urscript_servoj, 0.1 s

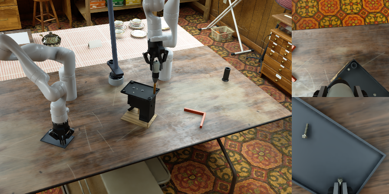R joints -56 62 -66 109 68 60 128, 464 -460 28, 0 0 -100, 21 98 0, 2. L joints 38 13 -5 84 13 69 139, 455 51 363, 31 -3 -95, -8 -100 0, 36. Camera 1738 -632 1211, -73 36 -58, 41 91 5
servoj([-0.9815, 1.0827, -1.1435, 1.9019, 1.1839, 1.0485, 2.2275]) # right
rq_move(249) # right
servoj([0.6560, 0.2237, -0.0929, 1.4732, 0.2234, 1.2020, 2.4233]) # left
rq_move(147) # left

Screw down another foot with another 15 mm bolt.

servoj([-0.9798, 1.0879, -1.1407, 1.9024, 1.1871, 1.0454, 2.2263]) # right
rq_move(255) # right
servoj([0.6549, 0.2277, -0.0931, 1.4877, 0.2246, 1.1877, 2.4201]) # left
rq_move(254) # left
